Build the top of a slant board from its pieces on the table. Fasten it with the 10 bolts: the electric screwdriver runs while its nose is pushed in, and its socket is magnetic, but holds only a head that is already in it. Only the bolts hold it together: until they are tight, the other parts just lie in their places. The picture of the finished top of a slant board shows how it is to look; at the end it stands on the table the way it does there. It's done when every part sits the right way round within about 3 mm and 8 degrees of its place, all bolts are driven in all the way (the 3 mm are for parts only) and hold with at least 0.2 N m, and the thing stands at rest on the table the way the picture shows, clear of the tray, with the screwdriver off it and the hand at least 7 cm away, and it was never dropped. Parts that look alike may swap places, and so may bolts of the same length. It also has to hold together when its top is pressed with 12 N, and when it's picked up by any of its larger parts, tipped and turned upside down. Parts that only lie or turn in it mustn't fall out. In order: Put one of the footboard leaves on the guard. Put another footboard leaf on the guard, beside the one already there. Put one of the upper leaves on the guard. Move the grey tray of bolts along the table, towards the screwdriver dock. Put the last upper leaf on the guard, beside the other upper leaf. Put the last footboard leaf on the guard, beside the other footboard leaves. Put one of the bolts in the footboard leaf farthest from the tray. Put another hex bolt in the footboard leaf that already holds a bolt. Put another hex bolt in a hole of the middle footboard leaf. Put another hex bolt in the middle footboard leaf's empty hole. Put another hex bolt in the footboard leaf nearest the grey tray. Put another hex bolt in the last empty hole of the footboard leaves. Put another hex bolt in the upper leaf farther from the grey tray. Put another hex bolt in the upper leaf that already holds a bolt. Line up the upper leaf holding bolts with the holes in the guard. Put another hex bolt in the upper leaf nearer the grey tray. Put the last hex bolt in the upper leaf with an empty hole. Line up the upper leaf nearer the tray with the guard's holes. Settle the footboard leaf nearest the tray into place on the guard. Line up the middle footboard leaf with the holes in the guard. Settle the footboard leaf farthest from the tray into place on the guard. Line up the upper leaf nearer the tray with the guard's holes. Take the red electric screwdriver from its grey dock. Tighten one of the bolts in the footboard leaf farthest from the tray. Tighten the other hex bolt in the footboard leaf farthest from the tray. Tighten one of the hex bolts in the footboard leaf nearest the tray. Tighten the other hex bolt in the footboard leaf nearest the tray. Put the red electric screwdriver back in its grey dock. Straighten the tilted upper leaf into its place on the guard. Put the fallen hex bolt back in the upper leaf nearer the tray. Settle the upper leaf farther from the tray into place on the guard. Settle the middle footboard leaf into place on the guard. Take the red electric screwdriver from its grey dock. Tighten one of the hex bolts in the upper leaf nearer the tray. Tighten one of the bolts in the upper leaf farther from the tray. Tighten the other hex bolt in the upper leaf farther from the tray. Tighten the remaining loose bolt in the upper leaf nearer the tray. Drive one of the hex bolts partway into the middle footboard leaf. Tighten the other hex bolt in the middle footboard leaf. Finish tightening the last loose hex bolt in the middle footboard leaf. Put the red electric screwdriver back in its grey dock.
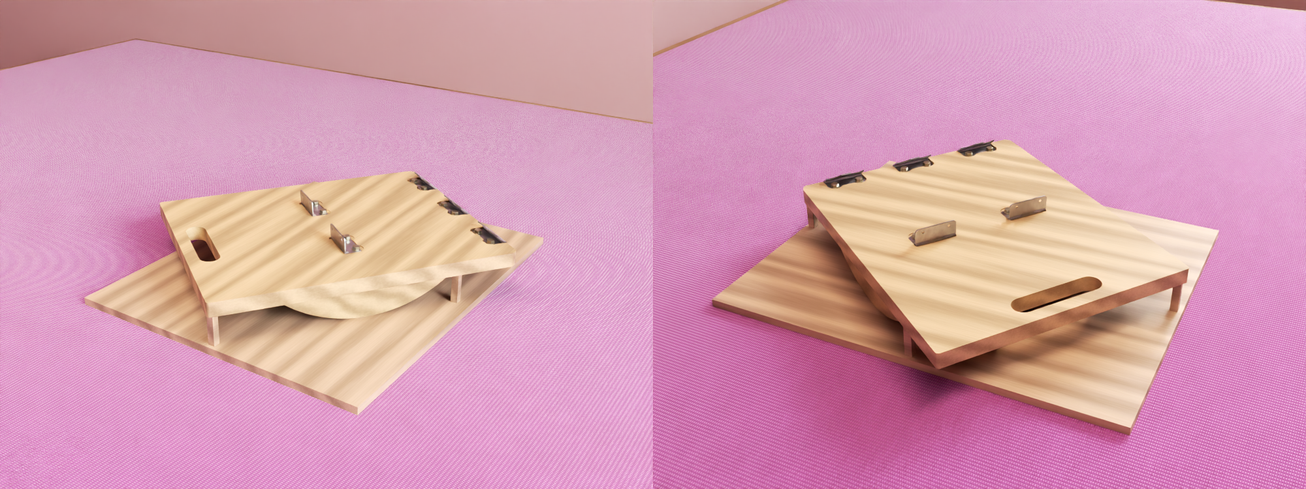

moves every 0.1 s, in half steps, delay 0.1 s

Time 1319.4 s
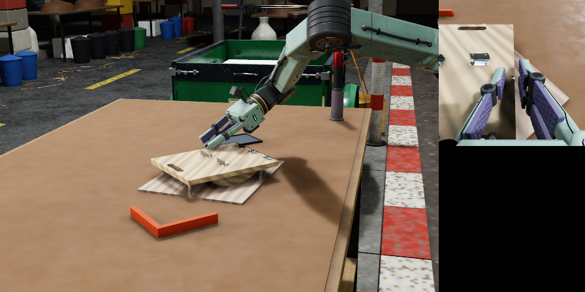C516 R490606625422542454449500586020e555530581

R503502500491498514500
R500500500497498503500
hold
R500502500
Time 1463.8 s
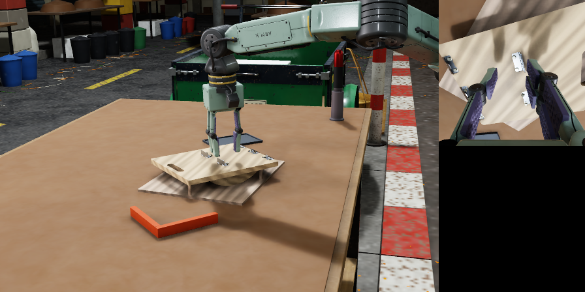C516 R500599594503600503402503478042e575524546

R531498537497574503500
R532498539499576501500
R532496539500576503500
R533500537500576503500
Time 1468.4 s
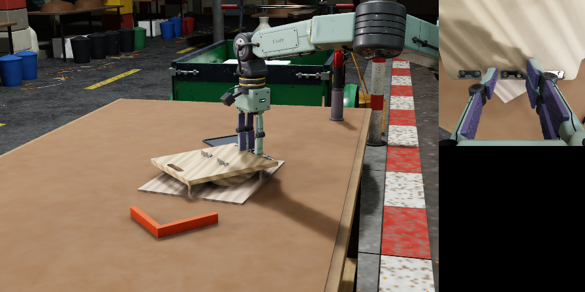C516 R516605614500600500448500585042e574529546

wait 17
R500500500497500497500
R500500500494500497500
hold
R500500500499500499500
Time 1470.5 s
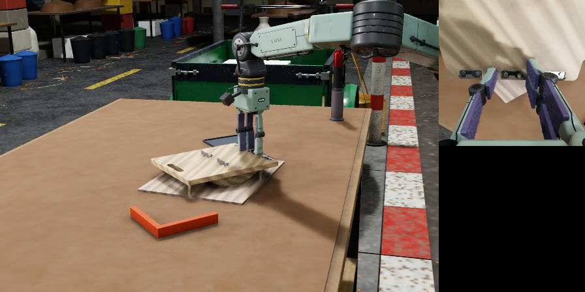C516 R516605614501600497448503585042e573528547

hold
hold
hold
hold
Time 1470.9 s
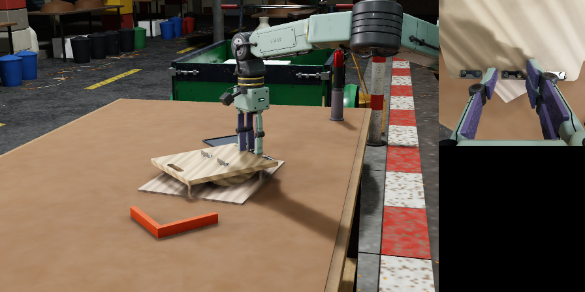C516 R516605614502600497448503585042e572528547

hold
hold
R500500500500500500480
hold
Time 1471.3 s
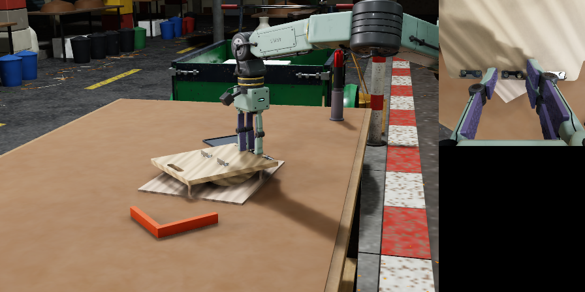C516 R516605614502600497448503585042e572528547

hold
hold
R500498500
hold
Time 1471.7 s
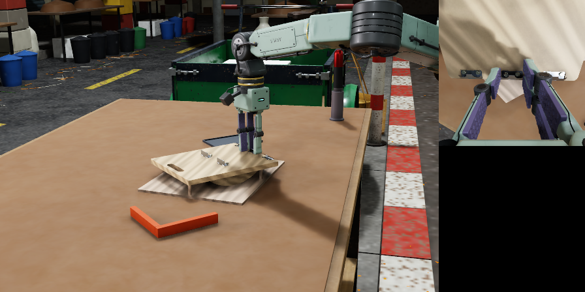C516 R516605614502600497448503585032e572528547

hold
hold
hold
hold
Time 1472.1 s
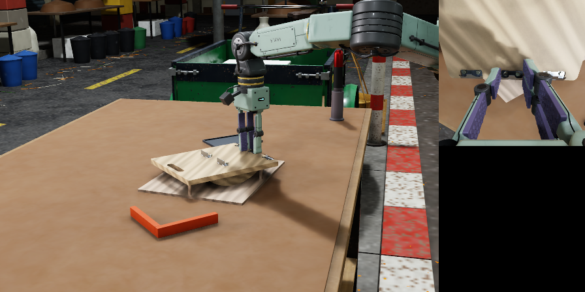C516 R516605614502600497448503585031e572528547

hold
hold
hold
hold
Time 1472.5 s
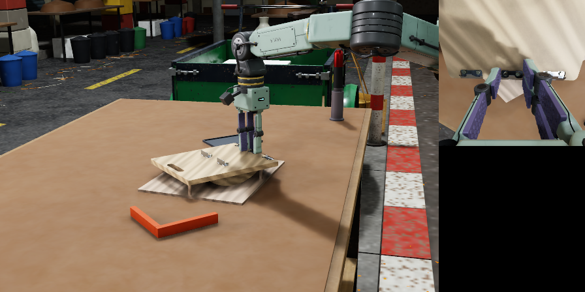C516 R516605614502600497448503585031e572528547

hold
hold
R500502500
hold
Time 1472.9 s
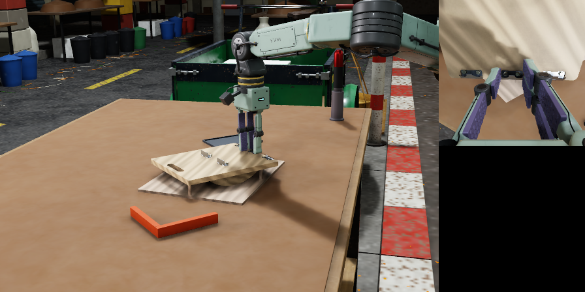C516 R516605614502600497448503585031e572528547

hold
hold
hold
hold
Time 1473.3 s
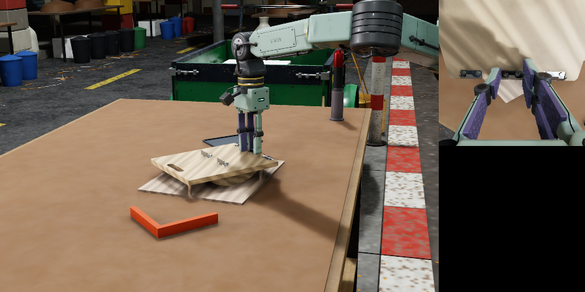C516 R516605614502600497448503585031e572528547

hold
hold
hold
hold
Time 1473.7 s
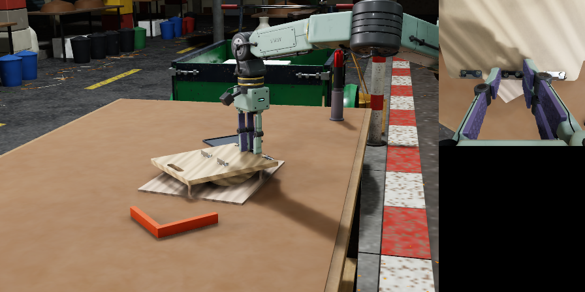C516 R516605614502600497448503585031e572528547

hold
R499500499
hold
R499500499
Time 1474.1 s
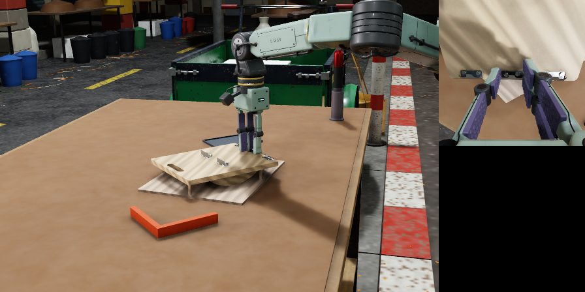C516 R516605614502600497448503585031e572528547

hold
hold
hold
hold
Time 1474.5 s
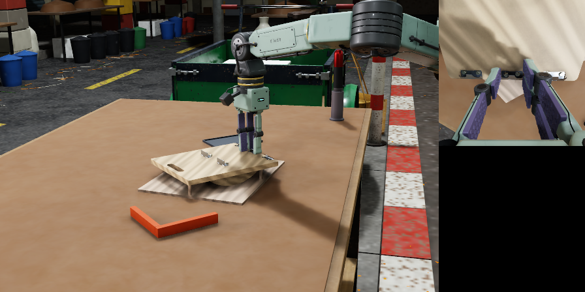C516 R516605614502600497448503585031e572528547

hold
hold
hold
hold
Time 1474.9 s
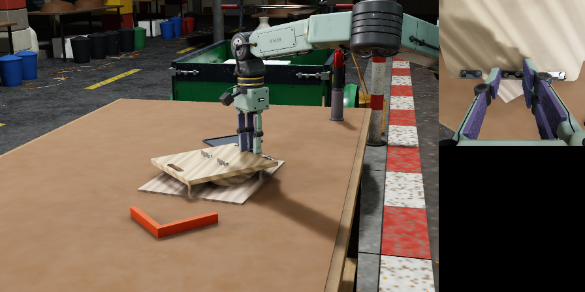C516 R516605614502600498448503585031e572528547

hold
hold
hold
hold
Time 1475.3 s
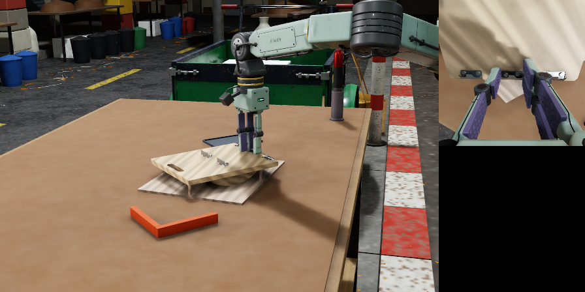C516 R516605614502600498448503585031e572528547

hold
hold
hold
hold
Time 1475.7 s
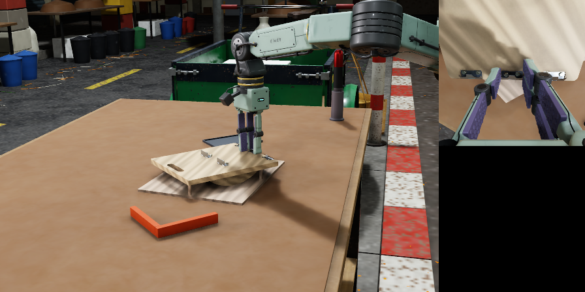C516 R516605614502600498448503585031e572528547

hold
hold
hold
hold
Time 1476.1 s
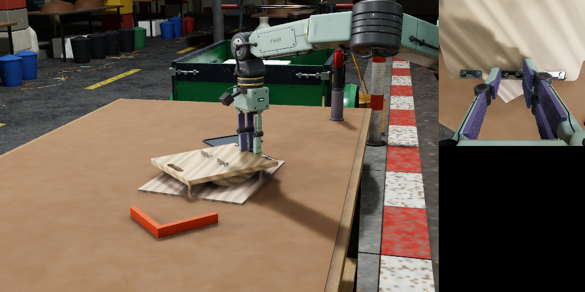C516 R516605614502600498448503585031e572528547

hold
hold
hold
hold
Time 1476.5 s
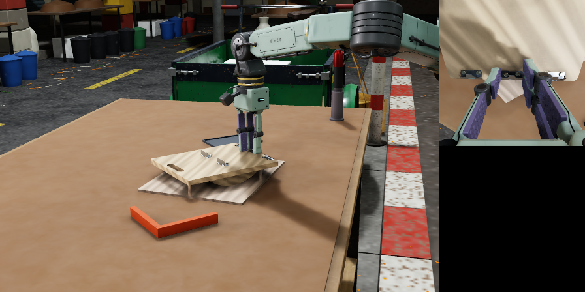C516 R516605614502600498448503585031e572528547

hold
hold
hold
hold
hold
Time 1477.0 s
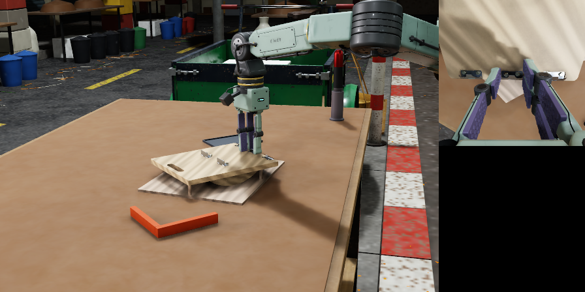C516 R516605614502600498448503585031e572528547

hold
hold
hold
hold
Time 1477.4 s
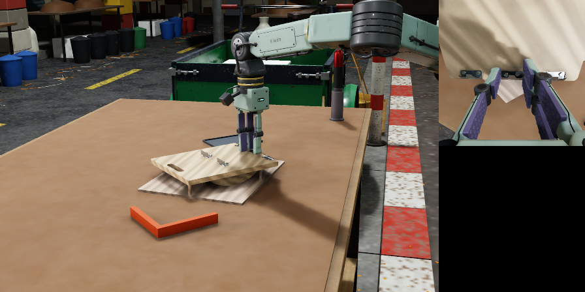C516 R516605614502600498448503585031e572528547

hold
hold
hold
hold
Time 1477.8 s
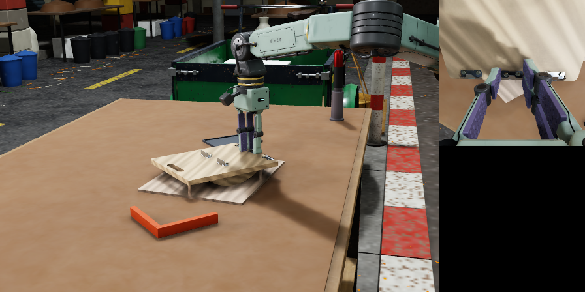C516 R516605614502600498448503585031e572528547

hold
hold
hold
hold
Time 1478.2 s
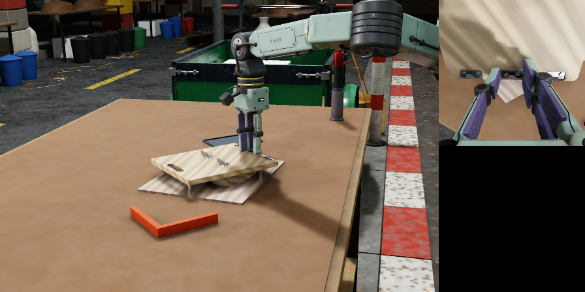C516 R516605614502600498448503585031e572528547

hold
hold
hold
hold
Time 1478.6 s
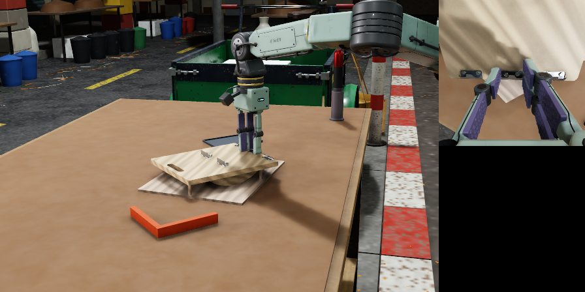C516 R516605614502600498448503585031e572528547

hold
hold
hold
hold
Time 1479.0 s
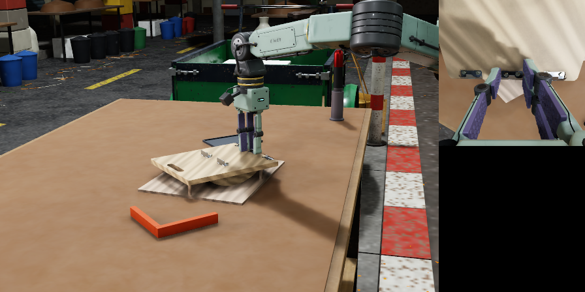C516 R516605614502600498448503585031e572528547

hold
hold
hold
hold
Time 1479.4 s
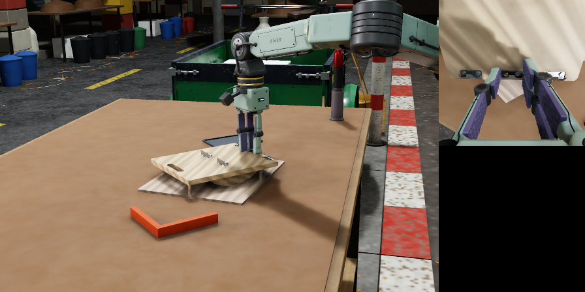C516 R516605614502600498448503585031e572528547

hold
hold
hold
hold
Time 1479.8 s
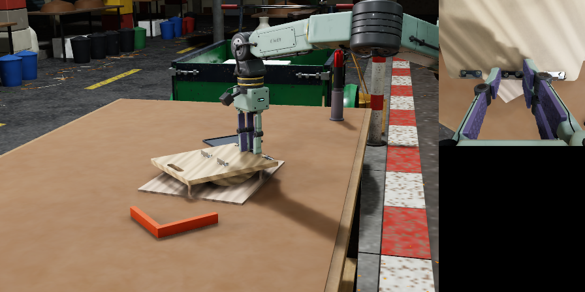C516 R516605614502600498448503585031e572528547

hold
R499498499
R501496499
R500492500
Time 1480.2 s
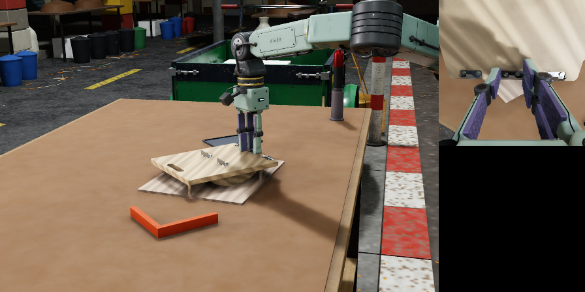C516 R516605614502600498448503585031e572528547

R500492500
hold
hold
hold
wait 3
